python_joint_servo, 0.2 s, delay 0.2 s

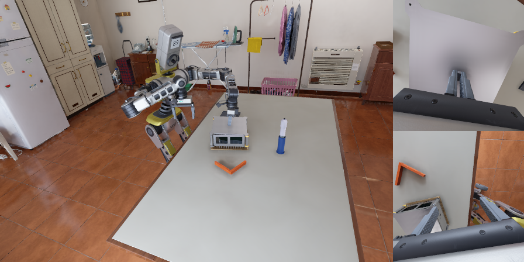R joints 101 57 -77 116 -74 107 -58, 371 -229 273, 0 0 -100, -87 -50 0, 97. L joints 93 14 -98 68 -78 85 -98, 507 42 131, -10 -6 -99, -49 87 0, 8. Torso joints 359. Base. Camera 1194 -1060 873, -57 64 -52, 78 62 -9
right.servo_j([1.765, 0.995, -1.348, 2.018, -1.298, 1.869, -1.019])
right.gripper.move(0.097)
left.servo_j([1.618, 0.238, -1.706, 1.188, -1.368, 1.482, -1.705])
left.gripper.move(0.008)
torso.move(0.359)
base.move(0.000, 0.000, 0.000)

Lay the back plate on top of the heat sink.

right.servo_j([1.765, 0.996, -1.348, 2.019, -1.297, 1.868, -1.018])
left.servo_j([1.621, 0.238, -1.712, 1.203, -1.380, 1.473, -1.685])
left.gripper.move(0.006)
